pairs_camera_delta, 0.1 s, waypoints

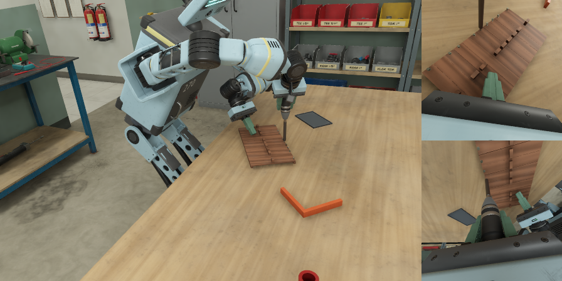R 279 -131 1286, 4 57 82, -99 11 -3, 36. L 175 -36 1420, 43 89 -17, -83 32 -46, 0. Base. Camera 674, -7 -88 -47

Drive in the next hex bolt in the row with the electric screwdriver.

R: position x=+1 y=+6 z=+2 rotation rx=+0.0 ry=-0.2 rz=+0.4 grip=-36 | L: position x=+1 y=+6 z=+3 rotation rx=+1.0 ry=-0.2 rz=+0.2 | base forward=+0 left=+1 turn_left=+0.0
